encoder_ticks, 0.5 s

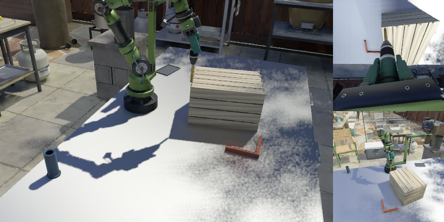R joints -34 -32 -33 111 -37 88 -40, 275 -60 357, 39 12 -92, -29 96 0, 39. Camera 542 -1176 745, -28 81 -51, 94 34 3
1662,1679,1675,3305,1624,3052,1591,39

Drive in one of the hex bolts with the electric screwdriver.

1662,1678,1672,3324,1631,3029,1600,0
